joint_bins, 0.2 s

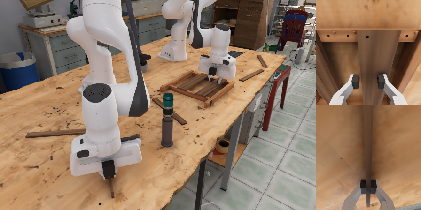R joints -29 39 -11 113 14 29 -194, 517 -755 26, 0 0 -100, 59 81 0, 7. L joints 30 28 5 129 -4 23 -54, 494 46 46, -1 -1 -100, 100 -5 -1, 33. Camera 935 -1072 560, -51 70 -50, 80 59 0

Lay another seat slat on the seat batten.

128 128 128 128 128 128 128 13 128 128 128 128 128 128 128 106
